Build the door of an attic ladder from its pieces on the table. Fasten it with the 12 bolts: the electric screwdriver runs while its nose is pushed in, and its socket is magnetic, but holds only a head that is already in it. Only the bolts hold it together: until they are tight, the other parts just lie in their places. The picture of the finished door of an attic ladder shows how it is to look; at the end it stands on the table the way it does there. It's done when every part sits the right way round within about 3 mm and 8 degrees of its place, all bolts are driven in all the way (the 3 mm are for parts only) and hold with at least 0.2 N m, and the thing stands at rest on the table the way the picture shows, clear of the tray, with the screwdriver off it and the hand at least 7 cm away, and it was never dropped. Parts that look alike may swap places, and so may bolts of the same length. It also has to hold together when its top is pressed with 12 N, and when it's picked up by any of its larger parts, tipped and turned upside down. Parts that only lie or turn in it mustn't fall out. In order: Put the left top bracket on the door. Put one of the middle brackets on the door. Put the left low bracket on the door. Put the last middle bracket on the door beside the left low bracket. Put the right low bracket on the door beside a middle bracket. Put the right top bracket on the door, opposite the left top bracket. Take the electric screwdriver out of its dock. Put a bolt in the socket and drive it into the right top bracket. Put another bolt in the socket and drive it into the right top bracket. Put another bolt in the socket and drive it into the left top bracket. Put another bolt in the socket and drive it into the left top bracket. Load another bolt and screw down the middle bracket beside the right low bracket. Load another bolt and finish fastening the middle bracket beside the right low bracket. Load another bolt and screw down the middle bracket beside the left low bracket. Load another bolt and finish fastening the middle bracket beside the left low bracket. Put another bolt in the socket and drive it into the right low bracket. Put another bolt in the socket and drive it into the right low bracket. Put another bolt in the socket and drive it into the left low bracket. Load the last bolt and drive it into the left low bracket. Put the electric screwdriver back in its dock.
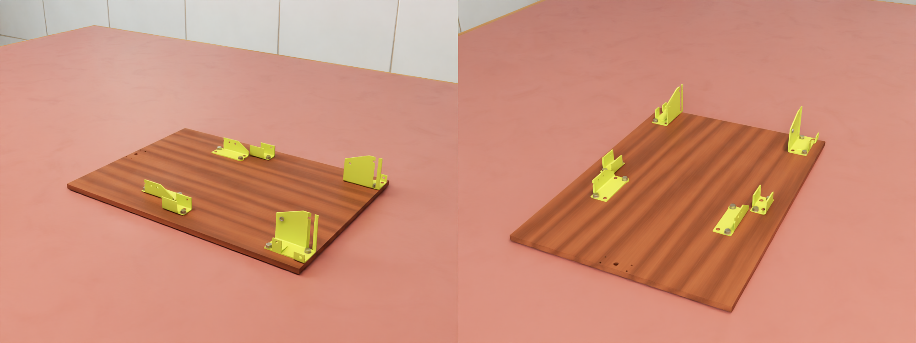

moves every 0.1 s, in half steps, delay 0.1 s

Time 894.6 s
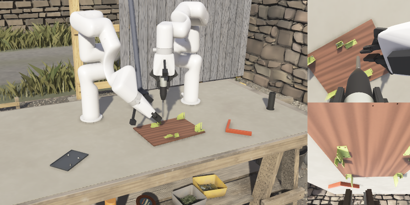C521 R510662626565571529458501591016e427549674 L517622629500600500400500498034e556553728

R498504508472476489500 L528500438500476500500e479524452
R500504512460470485500 L536498417500470500500
R498506512454464484500 L540496408500466500500
R498506512451460485500 L542498407500466500500
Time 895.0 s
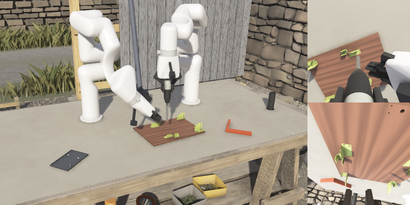C521 R509663628566571525444525579016e426549676 L524622615500600500402500480034e552560715

R498508512451460485500 L537498416498470499500
R497508514451460485500 L528498438498478499500
R497506514449458485500 L516496459498486499500
R497506514448458487500 L509496480
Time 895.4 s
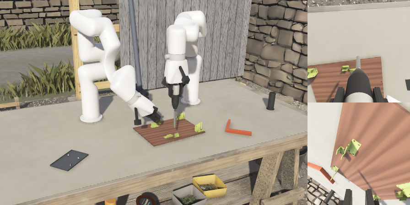C521 R509664631568571519430555545016e425548679 L530622599500600500408500461034e551571702

R497508514447458489500 L504496493497498501500
R498508512447458489500
R499506513447458489500 L498498499500498500500
R496508516448458492500
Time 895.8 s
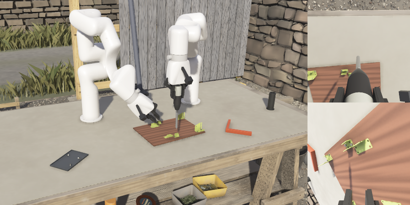C521 R508666633569572512428569498016e424548682 L531622598500600499409500459034e552571702

R497506514447458493500 L499500502
R497508514447458493500 L499500506
R498506512448458494500 L493504517
R497506514447458496500 L484512532
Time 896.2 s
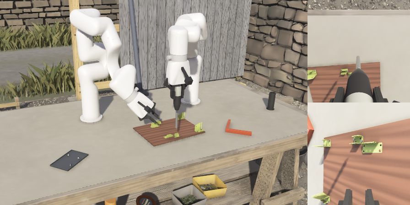C521 R507667636570571506439563452016e423548684 L531622598500600500409500458034e551570703

R498506512446458498500 L477522549
R498508515446458498500 L469530565
R498508512448460499500 L466534575
R495508513449460502500 L467538573
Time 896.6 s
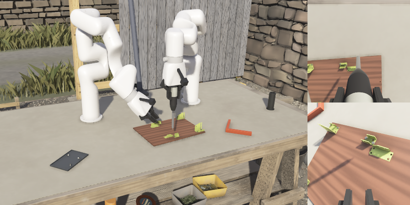C521 R507669639570571500461539417016e423548685 L526628609500600500409500459034e552561715

R496510511449460502500 L472540562
R499518511456466501500 L480542544
R498530508468474500500 L487536527
R499536506479484500500 L494528511
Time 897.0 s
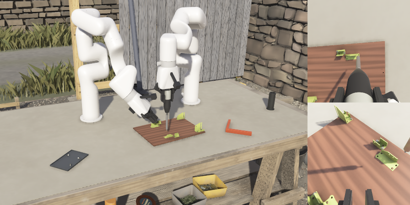C521 R506672641570571494484508402016e425548684 L521636621500600500409500459034e553557722

R499536502488492500500 L497516501
R500532500
R500520500
hold
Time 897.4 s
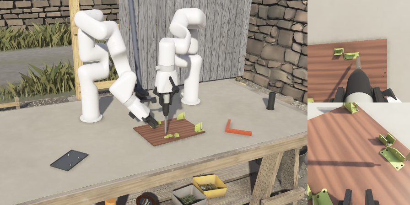C521 R506679642571570493490500401016e430549677 L520640621500600500409500459034e552557721

hold
hold
hold
hold
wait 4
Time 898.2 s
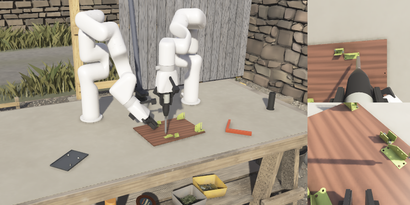C521 R506679642571571493490500401016e430549677 L520640621500600500409500459034e552557721

hold
hold
hold
hold
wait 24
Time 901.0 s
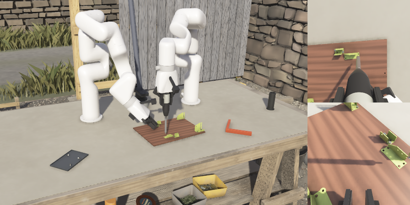C521 R506679642571571493490500401016e430549677 L520640621500600500409500459034e552557721

hold
hold
hold
hold
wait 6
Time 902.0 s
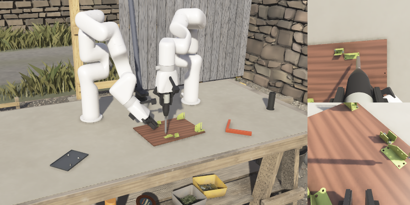C521 R506679642571571493490500401016e430549677 L520640621500600500409500459034e552557721

hold
R500506500 L499504502
R501512498 L499512502
R501514498 L499518502
R501510498 L499516502
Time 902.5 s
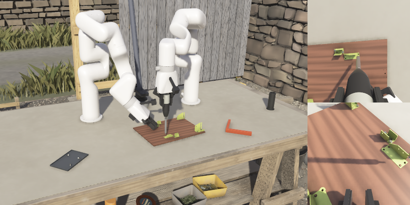C521 R506681642570571493489500401016e432550675 L520642621500600500409500459034e552557721

R499508502 L500512500
R500506500 L501510498
R499506502 L501506498
L501502498
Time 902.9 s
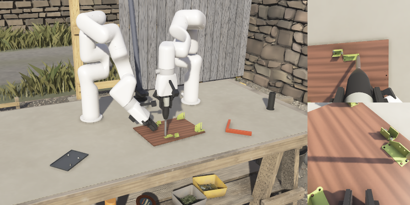C521 R506682642571570493489500401016e432550674 L520645621500600500409500459034e552558720

L500500500
R497506501
L500500500
L500500500
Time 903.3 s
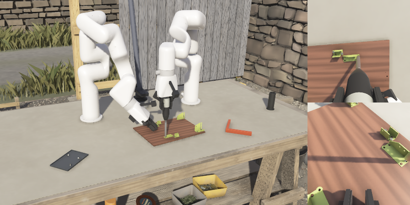C521 R506682642571570493490500401016e432550674 L520645621500600500409500459034e552557720

L500502500
L500502500
hold
L500504500
hold
hold
L500506500
hold
hold
L500504500
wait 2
L501500498
L499498497
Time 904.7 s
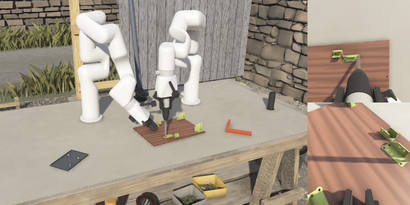C521 R506682642571570493490500401016e432550674 L520645621500600500409500459034e552558720

hold
L499498497
L501498498
L500500500
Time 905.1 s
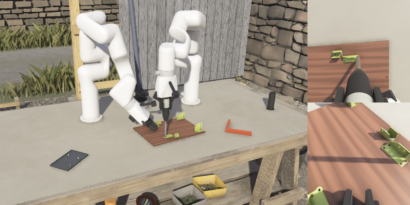C521 R506682642571570493490500401016e432550674 L520645621500600500409500459034e552558719

L501500503
L501500503
hold
hold
